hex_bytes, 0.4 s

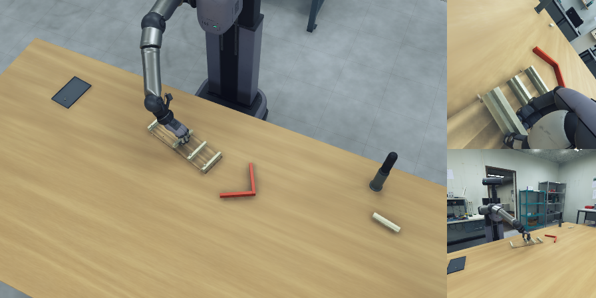R -177 1515 998, 0 100 0, 85 0 -53, 8, tips 12 29 104, 17 51 105, 3 49 105, -11 46 102. Base. Camera 1552, -1 85 53, 100 1 0

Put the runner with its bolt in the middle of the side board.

80180580C800800800FFF800800800800800800800800800800800800800800800
